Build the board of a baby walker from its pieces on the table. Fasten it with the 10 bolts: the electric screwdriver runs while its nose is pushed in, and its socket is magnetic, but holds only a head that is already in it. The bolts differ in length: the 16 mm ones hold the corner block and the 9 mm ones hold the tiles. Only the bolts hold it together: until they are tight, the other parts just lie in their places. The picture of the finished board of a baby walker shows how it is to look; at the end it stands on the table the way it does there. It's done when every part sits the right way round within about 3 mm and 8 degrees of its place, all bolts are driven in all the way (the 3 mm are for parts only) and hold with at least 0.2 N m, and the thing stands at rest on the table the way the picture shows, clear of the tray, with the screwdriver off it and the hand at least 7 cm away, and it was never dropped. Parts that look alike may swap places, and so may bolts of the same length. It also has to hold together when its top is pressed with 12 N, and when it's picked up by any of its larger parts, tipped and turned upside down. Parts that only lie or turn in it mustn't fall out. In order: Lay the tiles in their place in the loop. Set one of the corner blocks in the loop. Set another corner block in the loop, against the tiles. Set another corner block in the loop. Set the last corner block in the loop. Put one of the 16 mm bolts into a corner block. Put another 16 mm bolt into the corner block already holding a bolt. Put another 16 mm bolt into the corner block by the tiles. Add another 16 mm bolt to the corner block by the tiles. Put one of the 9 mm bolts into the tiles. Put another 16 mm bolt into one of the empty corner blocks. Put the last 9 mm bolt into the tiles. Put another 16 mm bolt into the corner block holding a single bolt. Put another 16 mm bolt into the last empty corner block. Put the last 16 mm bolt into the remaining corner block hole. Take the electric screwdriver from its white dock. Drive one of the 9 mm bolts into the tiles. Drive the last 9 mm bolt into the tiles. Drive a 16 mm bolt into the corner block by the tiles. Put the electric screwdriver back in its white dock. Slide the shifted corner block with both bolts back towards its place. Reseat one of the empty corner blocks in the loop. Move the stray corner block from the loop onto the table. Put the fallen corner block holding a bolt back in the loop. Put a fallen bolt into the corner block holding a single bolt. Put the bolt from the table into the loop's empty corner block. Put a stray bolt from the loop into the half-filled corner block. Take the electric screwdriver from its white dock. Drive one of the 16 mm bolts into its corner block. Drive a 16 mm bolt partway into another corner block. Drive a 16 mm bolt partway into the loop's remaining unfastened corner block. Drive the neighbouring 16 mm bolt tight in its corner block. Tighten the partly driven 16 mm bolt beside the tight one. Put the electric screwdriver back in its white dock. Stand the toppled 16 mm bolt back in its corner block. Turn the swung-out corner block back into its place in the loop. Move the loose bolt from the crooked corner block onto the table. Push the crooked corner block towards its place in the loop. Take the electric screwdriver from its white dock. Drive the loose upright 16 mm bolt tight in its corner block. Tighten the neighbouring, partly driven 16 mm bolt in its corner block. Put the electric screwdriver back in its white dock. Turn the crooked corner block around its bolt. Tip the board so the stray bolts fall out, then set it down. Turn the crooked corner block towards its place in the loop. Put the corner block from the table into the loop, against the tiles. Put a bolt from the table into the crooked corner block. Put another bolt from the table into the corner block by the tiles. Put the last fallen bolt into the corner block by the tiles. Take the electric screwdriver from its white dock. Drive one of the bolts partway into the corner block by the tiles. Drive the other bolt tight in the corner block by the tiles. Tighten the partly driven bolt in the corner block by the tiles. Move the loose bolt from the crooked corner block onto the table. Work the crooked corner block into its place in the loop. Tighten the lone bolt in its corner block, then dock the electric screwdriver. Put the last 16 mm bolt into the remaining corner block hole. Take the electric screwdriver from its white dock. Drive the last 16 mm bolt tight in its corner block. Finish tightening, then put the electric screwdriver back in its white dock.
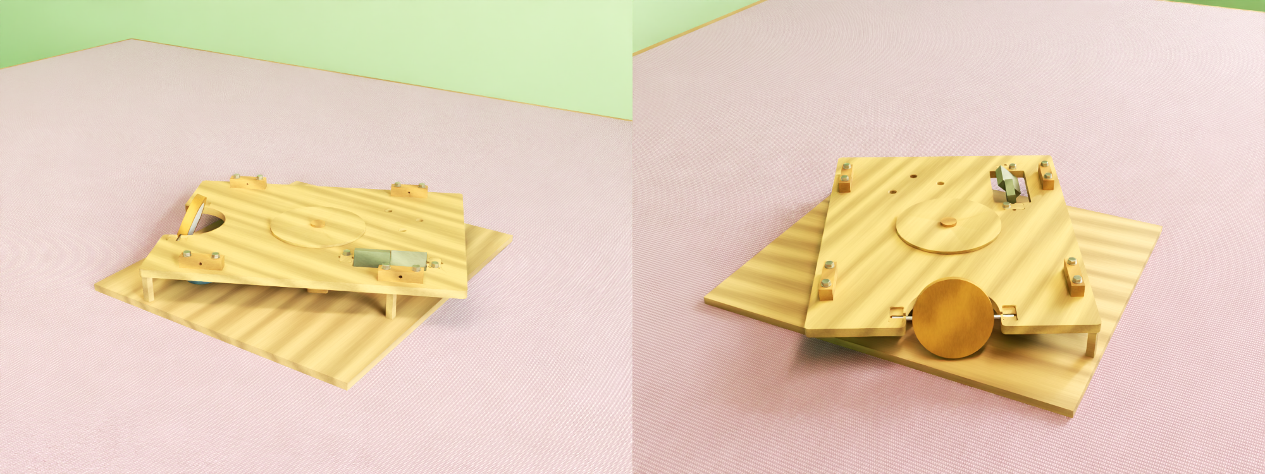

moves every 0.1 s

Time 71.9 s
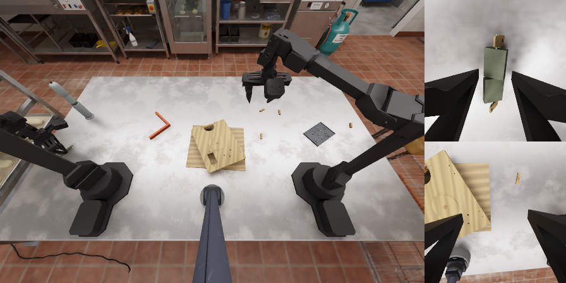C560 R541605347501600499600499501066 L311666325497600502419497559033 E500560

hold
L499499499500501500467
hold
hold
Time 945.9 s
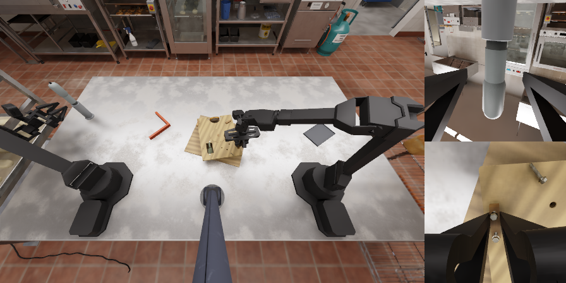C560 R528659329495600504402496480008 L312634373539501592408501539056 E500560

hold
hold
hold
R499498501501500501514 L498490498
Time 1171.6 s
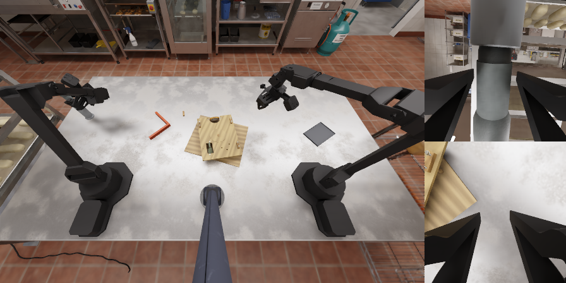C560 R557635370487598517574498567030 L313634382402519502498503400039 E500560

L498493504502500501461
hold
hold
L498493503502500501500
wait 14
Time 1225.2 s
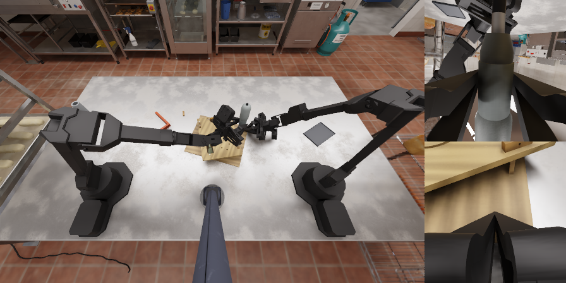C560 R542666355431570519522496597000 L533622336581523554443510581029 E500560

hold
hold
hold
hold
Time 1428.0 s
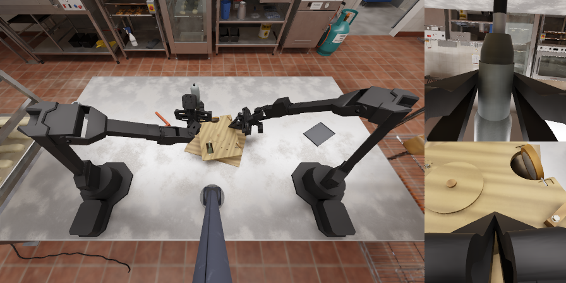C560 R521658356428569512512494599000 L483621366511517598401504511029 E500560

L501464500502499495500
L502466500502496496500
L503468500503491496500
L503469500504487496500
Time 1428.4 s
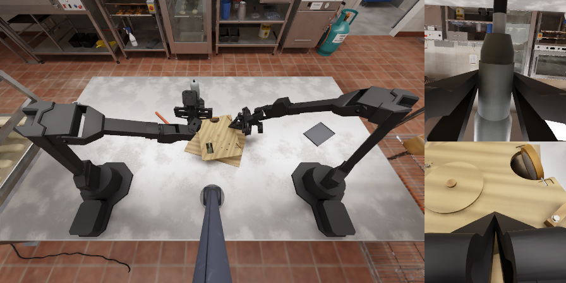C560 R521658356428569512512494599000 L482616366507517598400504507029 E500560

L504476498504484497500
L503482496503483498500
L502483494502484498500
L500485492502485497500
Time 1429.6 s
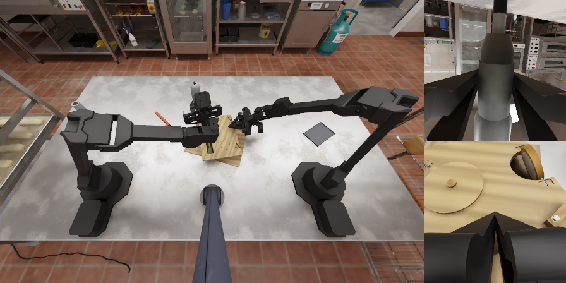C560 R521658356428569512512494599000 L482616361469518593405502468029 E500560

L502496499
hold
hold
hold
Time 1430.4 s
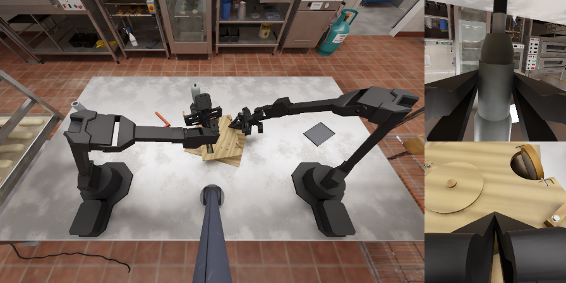C560 R521658356428569512512494599000 L482617361469518593405502468029 E500560

hold
hold
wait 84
L501492499
L501496499
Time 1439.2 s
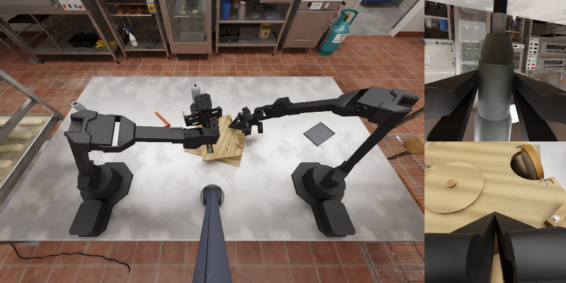C560 R521658356428569512512494599000 L482617361469518593405502468029 E500560

L501499499
L501502500
L501502500
L501501500
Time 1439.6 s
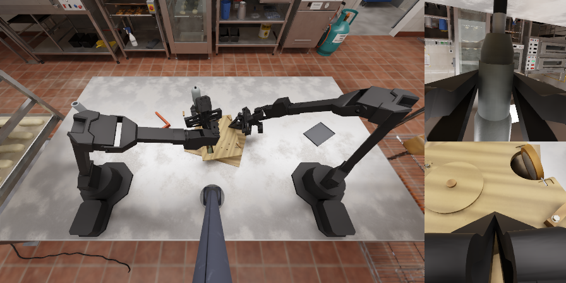C560 R521658356428569512512494599000 L482620361468517593405502468029 E500560

L501500500
L501499500
hold
L501496500
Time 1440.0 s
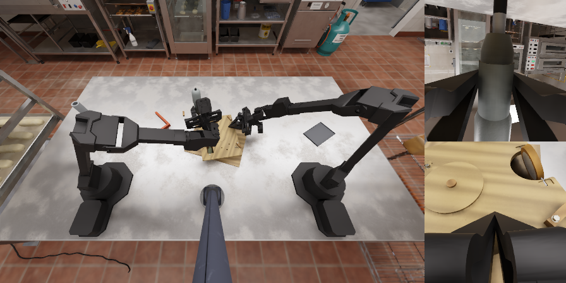C560 R521658356428569512512494599000 L482622361468517593405502468029 E500560

L502495500
L502495501
hold
L502494500
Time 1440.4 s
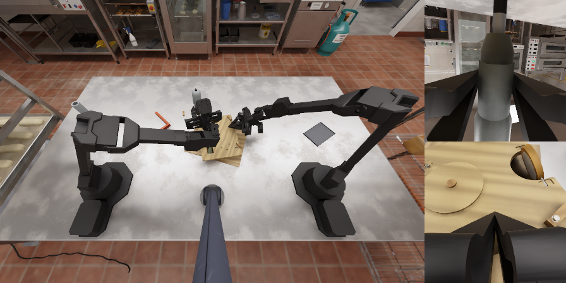C560 R521658356428569512512494599000 L482623361468517593405502468029 E500560

hold
L501494501
hold
hold
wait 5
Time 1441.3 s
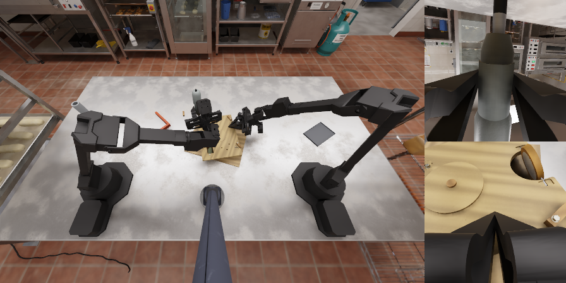C560 R521658356428569512512494599000 L482623361469518593405502468029 E500560

hold
hold
hold
hold
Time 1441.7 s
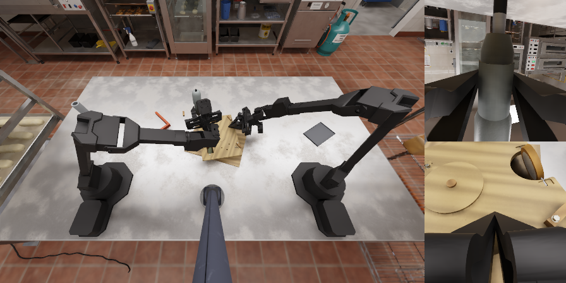C560 R521658356428569512512494599000 L482623361469517593405502468029 E500560

hold
hold
hold
hold
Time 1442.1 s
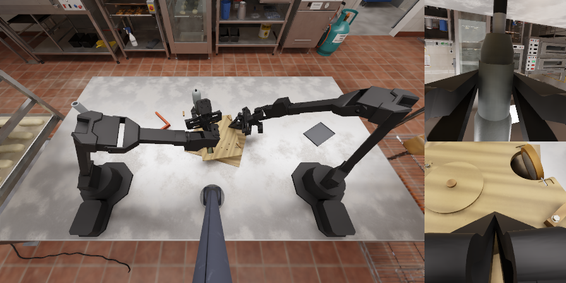C560 R521658356428569512512494599000 L482623361469517593405502468029 E500560

hold
hold
hold
hold
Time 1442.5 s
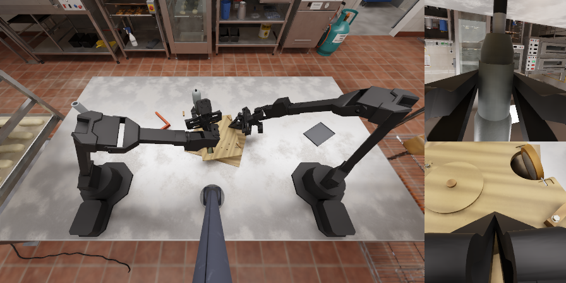C560 R521658356428569512512494599000 L482623361469517593405502468029 E500560

hold
hold
hold
hold
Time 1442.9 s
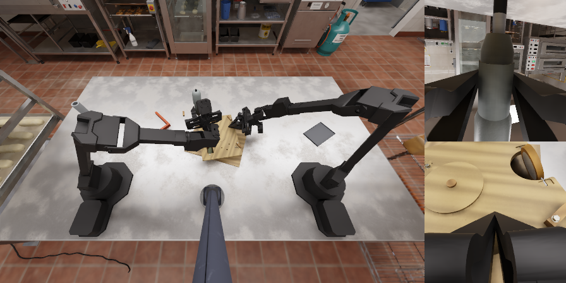C560 R521658356428569512512494599000 L482623361469517593405502468029 E500560

hold
hold
hold
hold
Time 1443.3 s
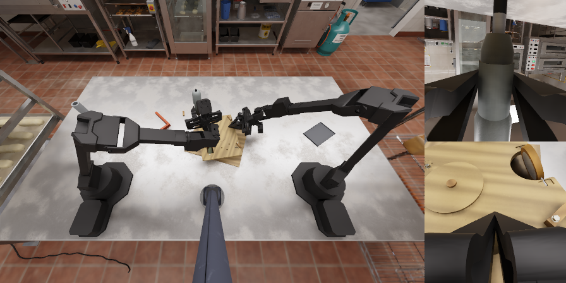C560 R521658356428569512512494599000 L482623361469517593405502468029 E500560

hold
hold
hold
hold
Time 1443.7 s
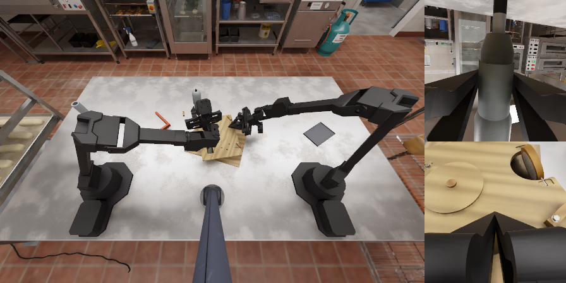C560 R521658356428569512512494599000 L482623361469517593405502468029 E500560

hold
hold
hold
hold
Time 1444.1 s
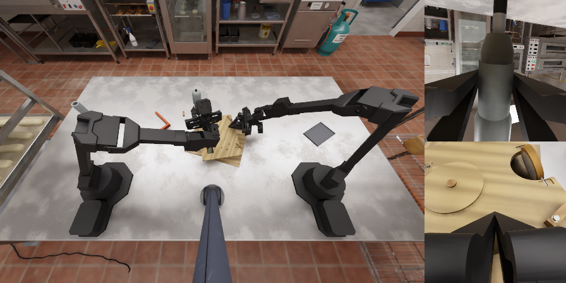C560 R521658356428569512512494599000 L482623361469517593405502468029 E500560

hold
hold
hold
hold
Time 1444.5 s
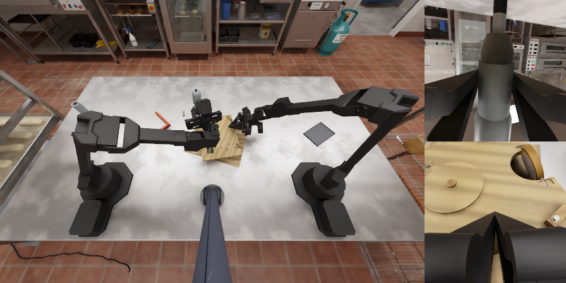C560 R521658356428569512512494599000 L482623361469517593405502468029 E500560

hold
hold
hold
hold
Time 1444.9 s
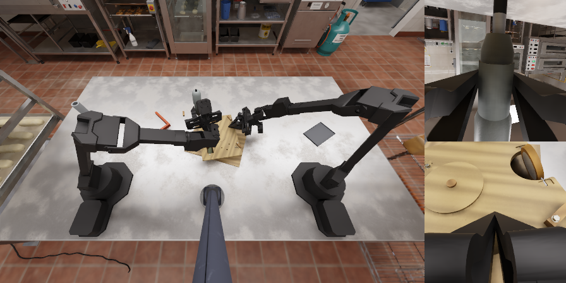C560 R521658356428569512512494599000 L482623361469517593405502468029 E500560

L501494500
L500497500
L500501500500500499500
L500504499499500499500
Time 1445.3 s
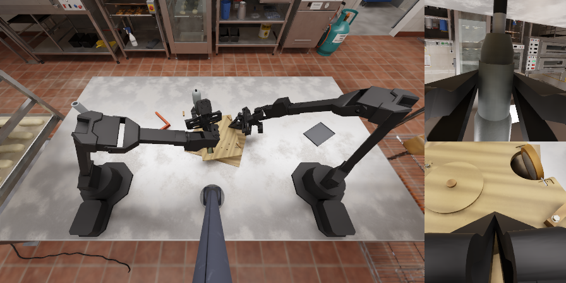C560 R521658356428569512512494599000 L482623361469517593405502468029 E500560

L499507499
L499510499498499499500
L499511499
L500510499
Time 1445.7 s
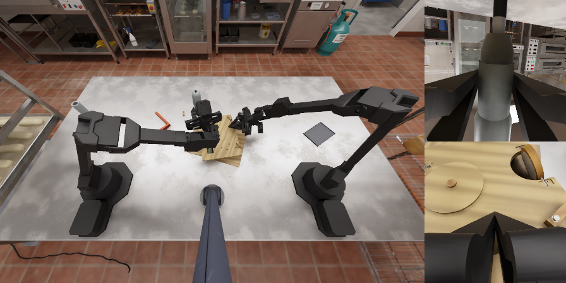C560 R521658356428569512512494599000 L482625361468518593406503467029 E500560

L500507499498500500500
L499507500
hold
hold
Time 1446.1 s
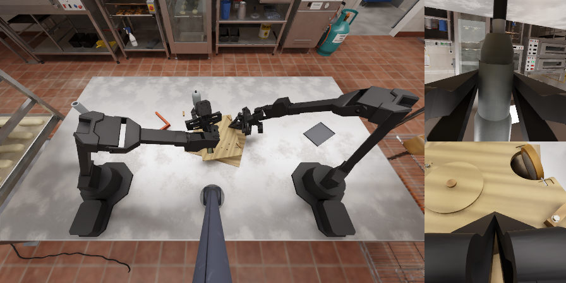C560 R521658356428569512512494599000 L482625361468518593405503467029 E500560

hold
L499506500
hold
hold
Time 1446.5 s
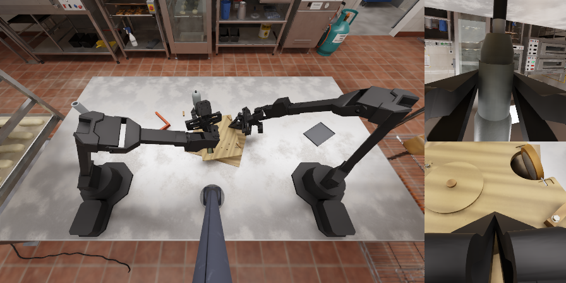C560 R521658356428569512512494599000 L482625361468518593405502468029 E500560

hold
hold
L499506500
hold
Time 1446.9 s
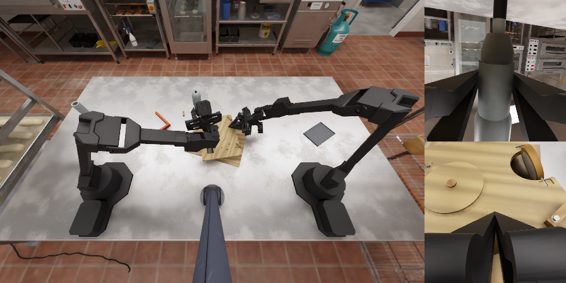C560 R521658356428569512512494599000 L482625361468518593405502468029 E500560

hold
hold
L500506500
hold
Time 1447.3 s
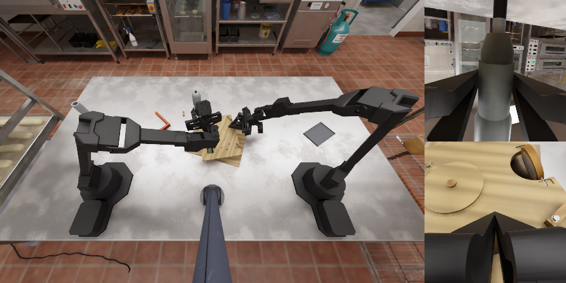C560 R521658356428569512512494599000 L482625361468518593405502468029 E500560

L500506499
hold
hold
hold
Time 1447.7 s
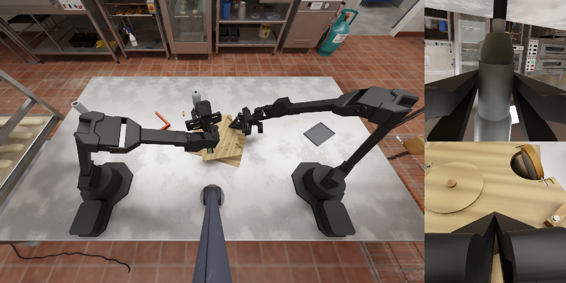C560 R521658356428569512512494599000 L482625361468518593405503467029 E500560

hold
hold
hold
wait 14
L500495500500500499500
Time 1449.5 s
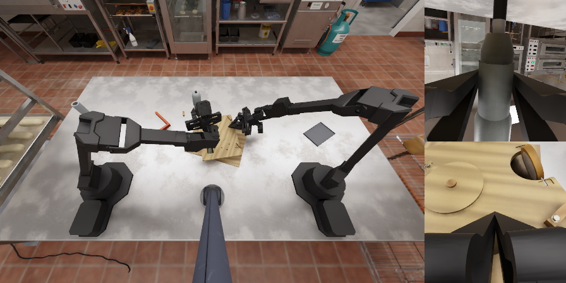C560 R521658356428569512512494599000 L482625361468518593405503467029 E500560

L501480500502500496500
L501471501503500494500
L501467502504500493500
L501467502
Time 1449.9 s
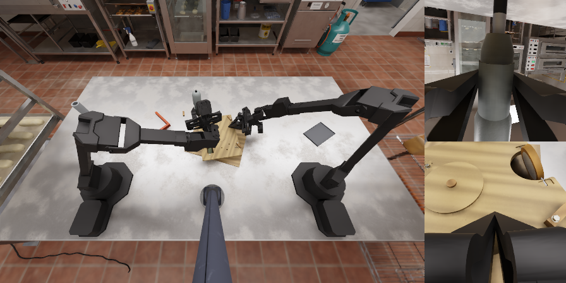C560 R521658356428569512512494599000 L482624361468517593405502468029 E500560

L501463502505500493500
L500460501
L499458501
L497460502503500494500
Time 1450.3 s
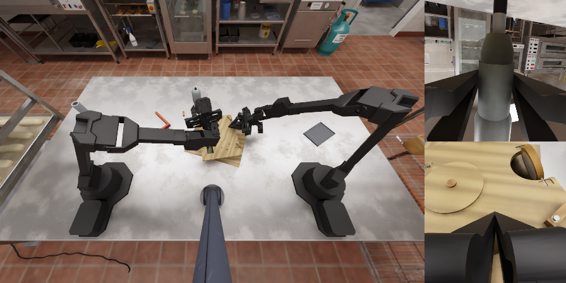C560 R521658356428569512512494599000 L482621361469517593405504468029 E500560

L495461504
R502503499500500499500 L489462511502498495500
R498494501501500501500 L480464520502495495500
R496484502502500502500 L470466532502492495500
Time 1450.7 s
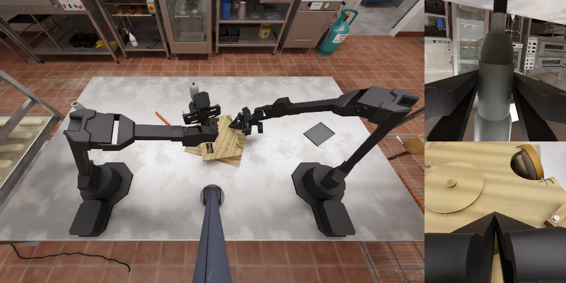C560 R521658356428569512512494599000 L479616364466517593406503466029 E500560

R494475503503500503500 L462467541503490495500
R493463504503500504500 L455468545503489495500
R493452505502500504500 L450469546503489496500
R496448504499500503500 L447470543503489496500
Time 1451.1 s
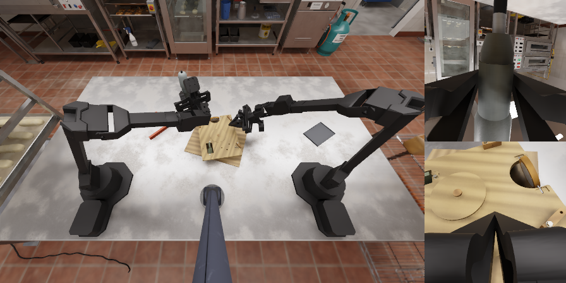C560 R521652356428569512513497599000 L466614378455518588411503454029 E500560

R501450503495501500530 L446471541504489497500
R507457504493502496500 L445471538504489497500
R514464505491504493500 L444472535504489497500
R519471507492506490500 L443472532504489497500
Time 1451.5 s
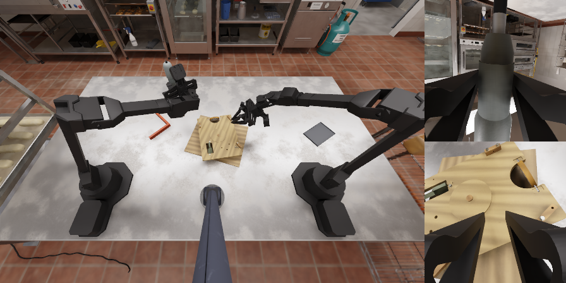C560 R524644356434575505518510598025 L449612390444518581418503443029 E500560

R523475509492508488500 L442471529504489497500
R525477512494510487500 L440471527505489497500
R527477514496512486500 L439471525505489498500
R529477517498514486500 L437471523505489498500
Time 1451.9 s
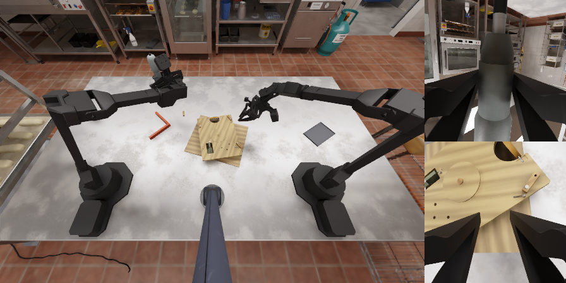C560 R532642358448585503533517593030 L431610399434518573426503432029 E500560

R530476518500515486500 L436471521505489498500
R531476520501516487500 L435471518504489498500
R531475521502516487500 L435471515504489499500
R531475522503517488500 L434472512505489499500
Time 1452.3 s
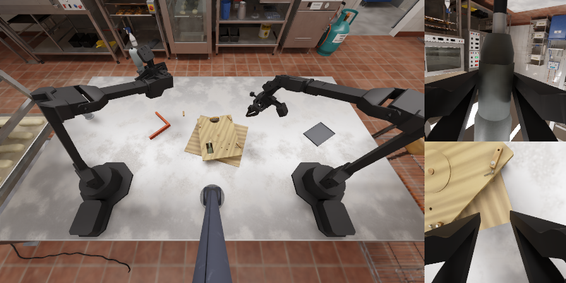C560 R543639363465593508553513584030 L411607405425518563436503423029 E500560

R532474522505518488500 L435472508505489499500
R530474521506517490500 L435473505505489499500
R528474519506516491500 L435473503505489499500
R523475517506513493500 L435474500505489500500
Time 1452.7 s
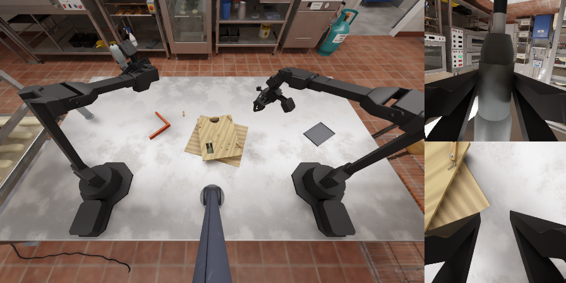C560 R552636368481597515569503572030 L391605408417518553447503415029 E500560

R517477513506510496500 L434475496505489500500
R510479509505506498500 L434475493505489500500
L434474491505489500500
L434474489505489500500
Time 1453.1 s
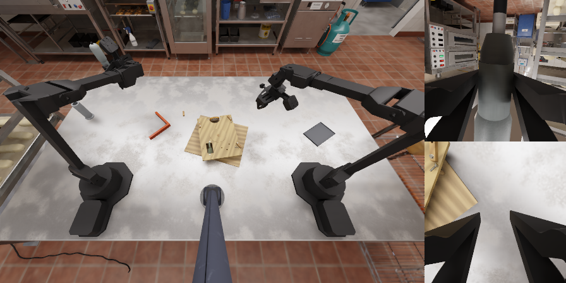C560 R556634370487598517574498567030 L370604406411518542458503409029 E500560

R499484504 L434473486505489501500
L435473482504489501500
L437474479504488501500
L438474476504488501500
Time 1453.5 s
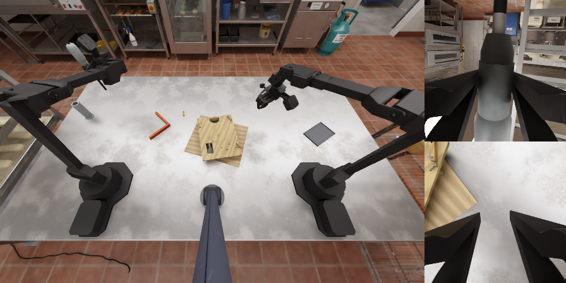C560 R556634370487598517574498567030 L349602402406518529471503404029 E500560

L439474474505488502500
L440474471505489502500
L440473469505489502500
L442475467504489502500
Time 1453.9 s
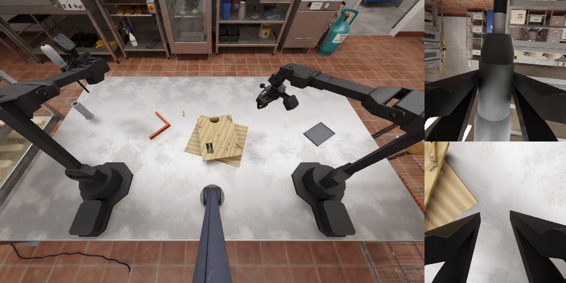C560 R556634370487598517574498567030 L330600394403517516484503401029 E500560

L444478465504489502500
L452482466504490502500
L462487470504492502500
L475495480504495502500
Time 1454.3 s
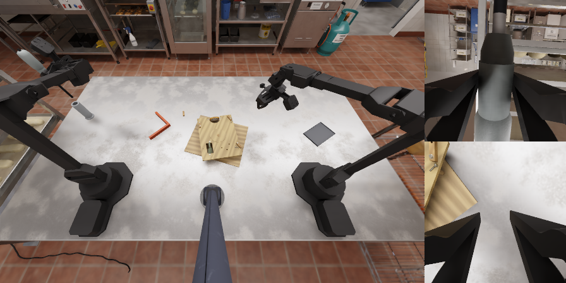C560 R556634370487598517574498567030 L315601384402518504496503400029 E500560

L487504490502497502500
L495505497
L498502501
L499498501500501502500
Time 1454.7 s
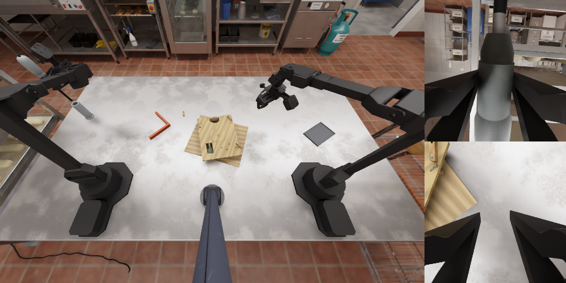C560 R556634370487598517574498567030 L313604383402518502498504400029 E500560

hold
hold
hold
hold
hold
L499491501
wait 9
L499494501
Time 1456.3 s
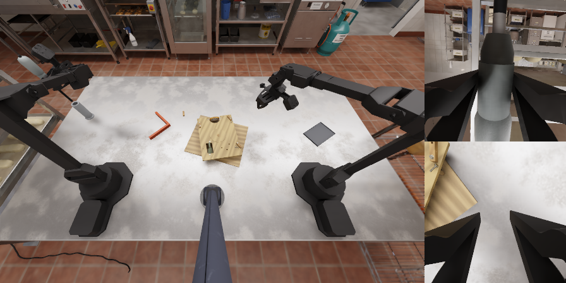C560 R556634370487598518574498567030 L313605382402518502498503400029 E500560

L500499502
L501509502
L501520502
L501529502
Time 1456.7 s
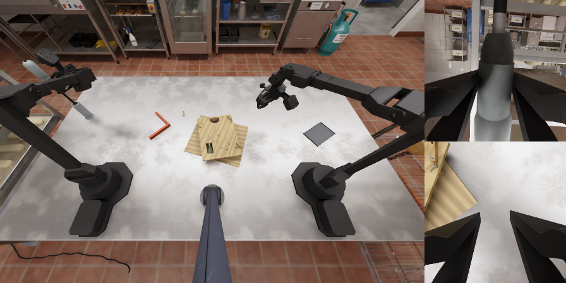C560 R556634370487598518574498567030 L313610382402518502499504400029 E500560

L502535502
L501539502500501501500
L501539502
L501535503
